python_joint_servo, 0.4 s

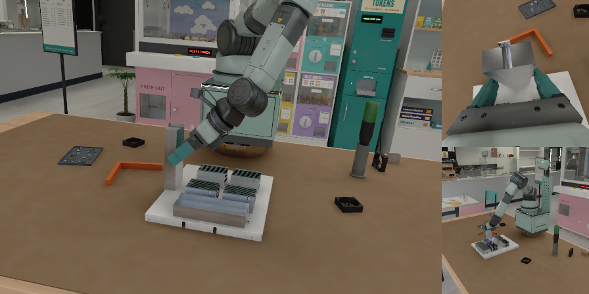R joints -39 58 -33 116 -32 30 -42, 402 -96 110, -1 -71 -71, -100 1 0, 76. Camera 1210 152 428, -93 -17 -33, -20 98 7
arm.servo_j([-0.689, 1.017, -0.571, 2.027, -0.552, 0.516, -0.737])
arm.gripper.move(0.076)

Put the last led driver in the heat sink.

arm.servo_j([-0.697, 1.033, -0.576, 2.027, -0.552, 0.502, -0.721])
arm.gripper.move(0.036)
